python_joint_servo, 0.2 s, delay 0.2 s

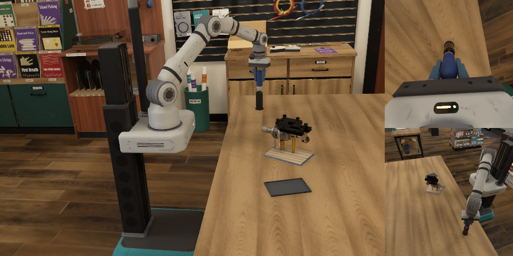R joints -50 46 68 -1 67 -20, 490 505 178, 0 -1 -100, -94 35 0, 34. Torso joints 455. Base. Camera 529 -1617 758, -19 91 -38, 98 18 -7
arm.servo_j([-0.868, 0.797, 1.193, -0.010, 1.165, -0.344])
arm.gripper.move(0.034)
torso.move(0.455)
base.move(0.000, 0.000, 0.000)

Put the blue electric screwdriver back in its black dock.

arm.servo_j([-0.869, 0.796, 1.207, -0.010, 1.152, -0.344])
arm.gripper.move(0.000)
